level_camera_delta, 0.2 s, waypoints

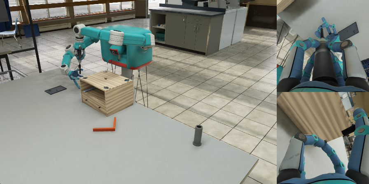R -452 701 1723, 75 13 -65, -62 -21 -76, 0, tips 0 -5 110, 76 0 122, 0 6 110, -76 0 122. L -437 525 1709, -13 99 8, -51 0 -86, 22, tips 0 15 122, 17 0 122, 0 -20 122, -19 0 122. Base. Camera 1588, 0 43 90, 100 0 0

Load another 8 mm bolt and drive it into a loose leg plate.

R501493501500500500501t500502498i500500500m500494496r500500500 L500499500500500500486t499476484i465505473m496531479r537505471 B500500500
